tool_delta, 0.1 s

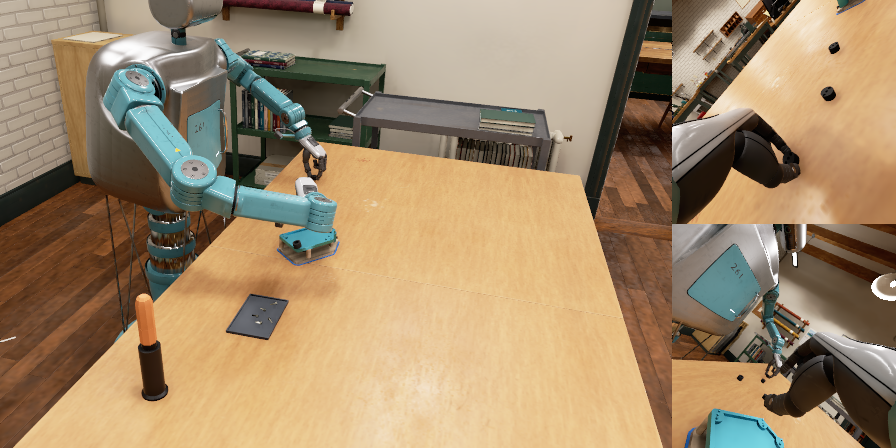R -66 630 1351, -17 73 66, -8 -68 73, 24, tips 15 20 124, 15 74 125, 7 43 74. L -42 768 1885, 0 100 0, -87 0 49, 8, tips 15 -30 124, 16 -61 125, 7 -44 69. Base. Camera 783, 2 45 89, 100 -4 0

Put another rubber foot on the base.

R499504501488501514499t500500500m500500499 L500500500500500500492t501491498i501509497m500500498
